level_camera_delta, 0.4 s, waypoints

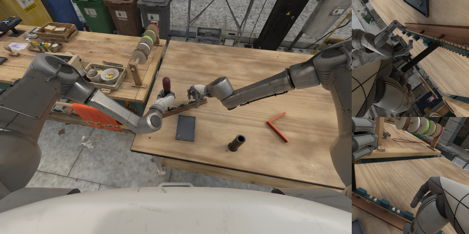R 89 640 495, -24 97 -10, -39 0 92, 21, tips 15 25 122, 17 77 123, 6 47 80, -11 43 72. L -74 544 502, -34 9 94, -94 -12 -33, 0, tips 23 -68 113, 22 -45 68, 6 -43 69, -10 -41 63. Base. Head 0 58. Camera 677, 0 85 53, 100 0 0

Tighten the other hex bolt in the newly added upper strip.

R500500500500500500499t500499500m500500500r500500500 L501501500501500500500t501497498i500501499m501493496r499497497 B500500500
